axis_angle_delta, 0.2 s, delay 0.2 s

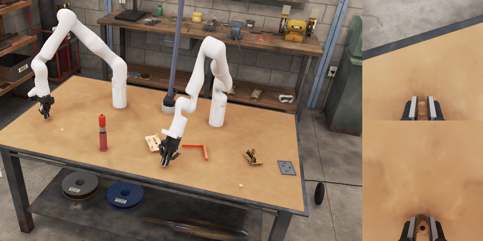R 386 -666 35, 0 1 -100, -98 -18 0, 15. L 584 139 36, 47 -17 -86, -34 -94 0, 12. Camera 1915 461 1125, -84 -16 -52, -23 97 8

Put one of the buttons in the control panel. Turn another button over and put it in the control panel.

right position: 0.6 4.5 3.6; rotation: 0.00 -0.03 1.00 7.2; gripper: 0.8
left position: 2.8 2.2 4.7; rotation: 0.41 0.91 -0.07 0.1; gripper: 0.7
